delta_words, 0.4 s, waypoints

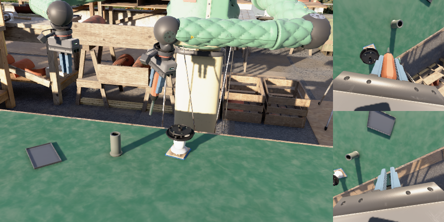R -370 384 1174, 1 100 0, -90 1 43, 12. L -26 391 1034, -17 96 22, -58 -28 77, 29. Base. Camera 668, 1 42 91, 100 -3 0

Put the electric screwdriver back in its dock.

R left 78 away 39 ccw 11 L left 93 down 4 away 1 tipnear 8 cw 1 tipright 6 close 29 B500500500
